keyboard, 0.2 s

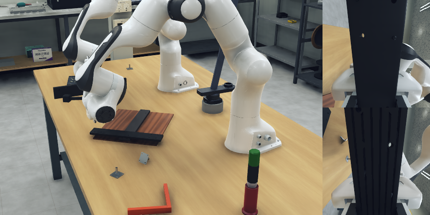R -276 591 1632, 38 0 -93, 1 -100 0, 47. L -308 591 1601, -38 0 92, 0 -100 0, 47. Camera 789, 0 39 92, 100 1 0

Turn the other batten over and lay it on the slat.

R> z15 L> x10
